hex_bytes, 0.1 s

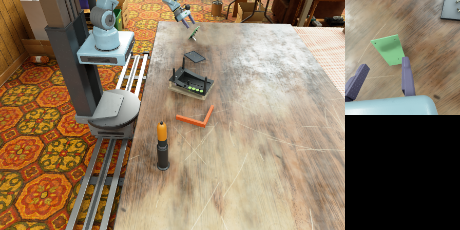R 101 656 1511, 59 71 -38, -55 0 -84, 66. Base. Camera 1508, 0 69 72, 100 0 0

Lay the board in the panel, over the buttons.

7F87FF81C800800800157800800800
